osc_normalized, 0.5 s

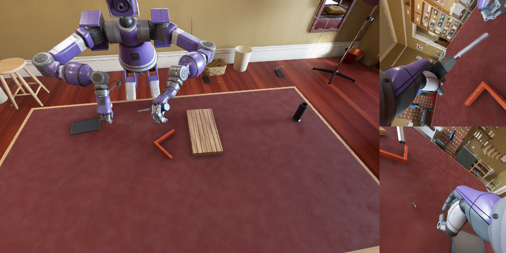R 513 -129 51, -1 0 -100, 100 -3 -1, 2, tips 17 34 107, 18 60 108, 7 43 74, -10 40 66. L 672 151 174, 56 5 -83, -46 85 -26, 0, tips 19 -68 114, 22 -74 125, 5 -42 121, -13 -61 121. Base. Camera 1298 162 789, -67 12 -73, 15 99 2

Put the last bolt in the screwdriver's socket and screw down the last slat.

[-0.020, 0.144, -0.056, -0.012, -0.011, -0.268, 0.96, 0.000, 0.000, 0.000, 0.000, 0.000, 0.000, 0.000, 0.000, 0.000, 0.000, 0.000, 0.000, 0.004, 0.001, 0.002, -0.003, -0.001, -0.005, 1.00, 0.000, 0.000, 0.000, 0.000, 0.000, 0.000, 0.000, 0.000, 0.000, 0.000, 0.000, 0.000, 0.000, 0.000, 0.000]
